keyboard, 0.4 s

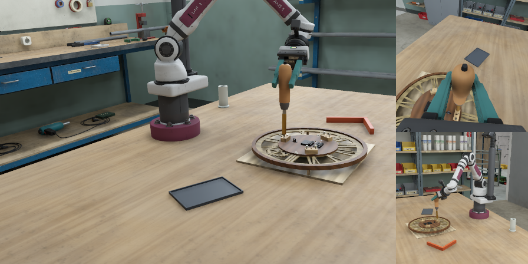R 217 223 1052, -40 51 -77, -89 -1 45, 34. Camera 428, -2 31 95, 100 6 0

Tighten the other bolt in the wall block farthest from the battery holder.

> f3 x34
